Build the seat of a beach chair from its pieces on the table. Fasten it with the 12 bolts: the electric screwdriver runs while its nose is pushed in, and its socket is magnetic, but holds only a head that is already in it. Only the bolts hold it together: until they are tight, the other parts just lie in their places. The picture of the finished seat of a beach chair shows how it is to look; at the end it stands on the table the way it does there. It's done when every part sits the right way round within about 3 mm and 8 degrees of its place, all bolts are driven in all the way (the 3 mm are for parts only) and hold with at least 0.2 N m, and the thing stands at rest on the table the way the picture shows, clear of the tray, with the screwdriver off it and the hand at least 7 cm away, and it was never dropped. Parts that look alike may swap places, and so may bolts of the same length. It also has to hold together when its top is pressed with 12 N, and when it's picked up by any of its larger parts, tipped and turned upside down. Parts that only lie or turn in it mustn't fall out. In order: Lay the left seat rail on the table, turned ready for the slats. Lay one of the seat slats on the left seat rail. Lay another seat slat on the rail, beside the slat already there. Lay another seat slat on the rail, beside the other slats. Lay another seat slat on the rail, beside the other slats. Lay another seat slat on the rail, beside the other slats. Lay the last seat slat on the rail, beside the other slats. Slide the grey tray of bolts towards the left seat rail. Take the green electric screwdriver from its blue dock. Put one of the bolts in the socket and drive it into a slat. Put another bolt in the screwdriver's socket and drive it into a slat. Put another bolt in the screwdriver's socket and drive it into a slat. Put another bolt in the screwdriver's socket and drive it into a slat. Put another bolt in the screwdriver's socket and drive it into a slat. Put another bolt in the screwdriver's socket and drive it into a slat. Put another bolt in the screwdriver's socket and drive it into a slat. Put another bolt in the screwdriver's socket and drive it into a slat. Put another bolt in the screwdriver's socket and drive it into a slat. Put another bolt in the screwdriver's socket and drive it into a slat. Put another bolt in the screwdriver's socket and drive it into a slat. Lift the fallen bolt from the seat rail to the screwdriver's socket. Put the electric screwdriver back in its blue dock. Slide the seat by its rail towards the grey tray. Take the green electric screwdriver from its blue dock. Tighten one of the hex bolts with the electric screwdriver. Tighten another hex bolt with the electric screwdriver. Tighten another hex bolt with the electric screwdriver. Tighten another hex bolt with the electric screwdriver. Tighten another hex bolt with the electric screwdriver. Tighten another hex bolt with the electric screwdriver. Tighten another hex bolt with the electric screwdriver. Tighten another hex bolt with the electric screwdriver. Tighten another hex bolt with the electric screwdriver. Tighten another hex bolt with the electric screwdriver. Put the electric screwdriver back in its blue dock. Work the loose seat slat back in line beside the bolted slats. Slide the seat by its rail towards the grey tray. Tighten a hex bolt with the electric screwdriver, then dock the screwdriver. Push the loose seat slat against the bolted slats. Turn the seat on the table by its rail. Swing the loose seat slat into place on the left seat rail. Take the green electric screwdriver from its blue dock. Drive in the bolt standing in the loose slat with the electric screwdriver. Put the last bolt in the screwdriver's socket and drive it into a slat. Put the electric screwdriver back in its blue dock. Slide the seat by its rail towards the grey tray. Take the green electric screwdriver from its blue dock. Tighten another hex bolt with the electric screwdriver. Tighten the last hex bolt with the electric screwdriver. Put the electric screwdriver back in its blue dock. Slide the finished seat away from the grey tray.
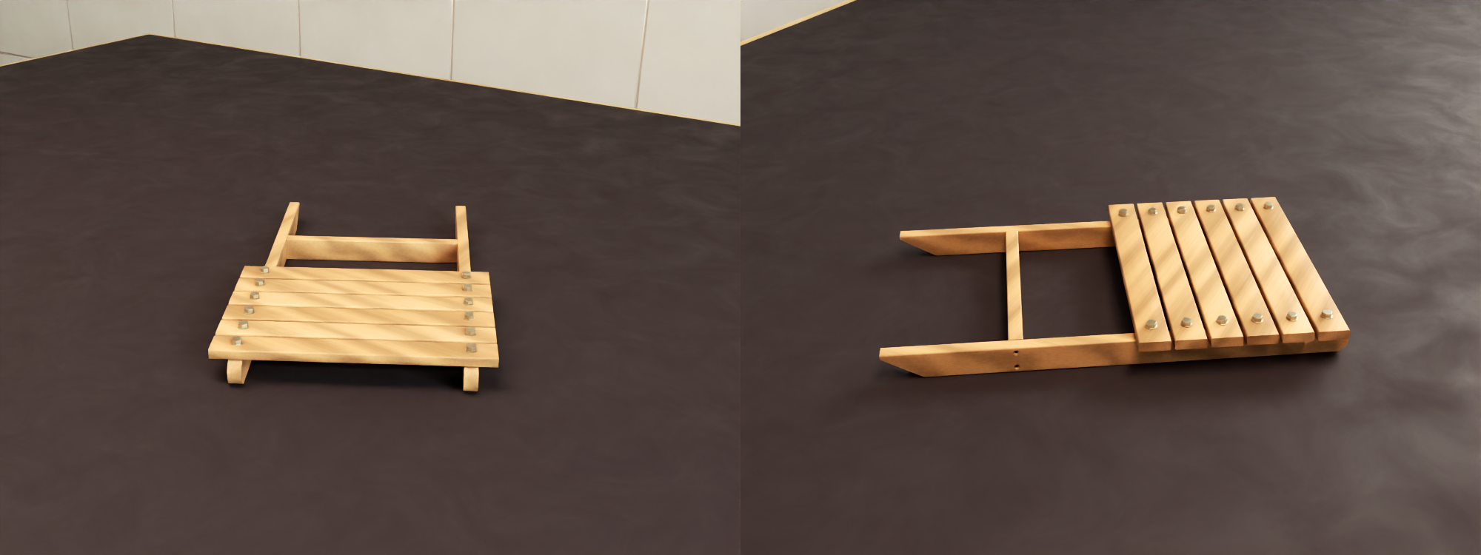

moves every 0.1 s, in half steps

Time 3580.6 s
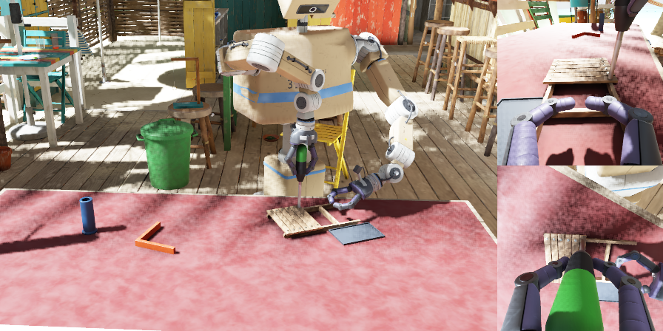C522 R545671655495600498594506535028t500478646i500522646e513570631 L570698646412534467465500594012t500515630i500486630e640637715

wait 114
Ri500459477
hold
hold
hold
hold
hold
hold
hold
hold
hold
hold
hold
hold
hold
R497496499502500499500
R492496486513500495500
R485498470525500488500
R479500459532500484500e398516471
R477504456535500484500 Le497494495
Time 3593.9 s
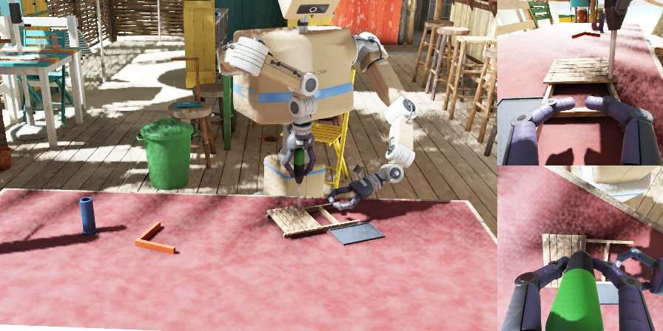C522 R542671650501599514594494535028t500478646i500523646e498572627 L570698646412534467465500594012t500515630i500486630e639637715

R479508456535500484500
R481510460532500484500
R488504475521500488500
R493494492
R499484503500500500500
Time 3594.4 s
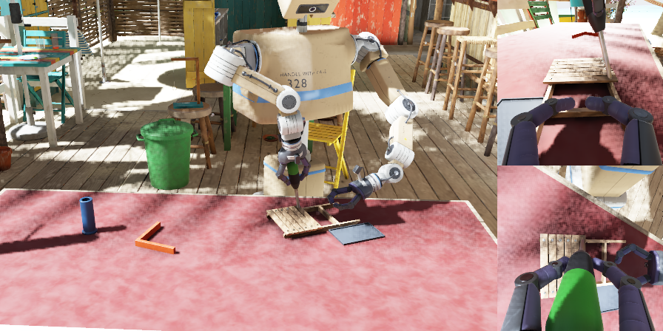C522 R539673642512593536592476532028t500478646i500522646e484578625 L570698645412534467465500594012t500515630i500486630e640637715

R501478506498500501500
R503478512489500504500
R502482524478500510500
R504486535468500516500
R506486538458500520500
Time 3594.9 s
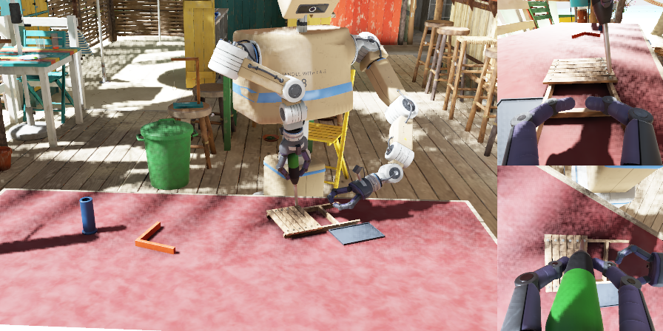C522 R539670646506597523593487534028t500478646i500522646e489573626 L570698645412534467465500594012t500515630i500486630e640637715

R505486536460500519500e594464519
R503488533467500515500
R503494529482500508500
R501500522493500504500
R499502514
